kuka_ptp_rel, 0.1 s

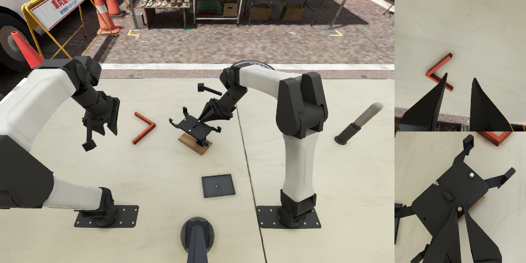R joints 22 30 82 66 52 94, 390 -14 117, -20 58 -79, 95 32 0, 13. L joints -1 -13 107 72 89 -1, 288 304 159, 25 -1 -97, 0 100 -1, 40. Camera -85 0 639, 62 0 -78, 0 -100 0

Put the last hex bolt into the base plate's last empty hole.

R: PTP_REL {A1 0.00, A2 0.00, A3 -0.15, A4 0.37, A5 0.00, A6 0.00}
